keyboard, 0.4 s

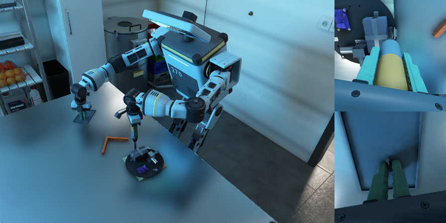R -486 1098 1366, 0 100 0, 100 0 -2, 9. L -127 942 1074, 2 100 -5, -34 5 94, 34. Base. Camera 1113, 3 60 80, 100 -5 0

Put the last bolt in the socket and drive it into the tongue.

R> f1 x9 L> x34
